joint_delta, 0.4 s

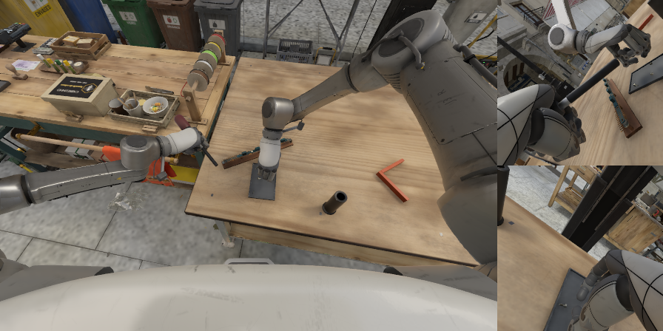R joints 87 28 -129 77 -30 59 40, 484 -77 39, 0 0 -100, -98 21 0, 2, tips 18 38 122, 19 64 124, 7 47 80, -11 44 71. L joints 31 63 -69 107 -32 -4 74, 565 164 90, 41 -25 -88, -40 81 -42, 0, tips 23 -69 112, 22 -45 68, 6 -43 69, -11 -41 63. Torso joints 754. Base. Head 0 58. Camera 125 2 678, 53 0 -85, 0 -100 0

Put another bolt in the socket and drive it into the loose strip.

R477507508498477494503500t500500500i500500500m500500500r500500500 L510508491509503494504500t501498498i499500499m499493496r500499498 T495 B500500500
